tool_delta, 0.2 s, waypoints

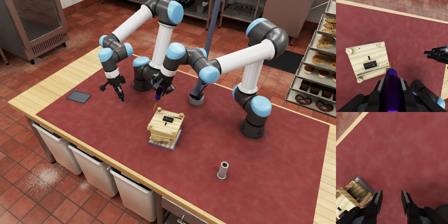R -265 950 1104, 19 98 -10, -45 18 87, 40. L -28 813 996, -26 95 16, -81 -31 49, 30. Camera 1143, 1 70 72, 100 -2 0

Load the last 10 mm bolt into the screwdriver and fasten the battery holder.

R494494483489505471500 L488482476518500500490
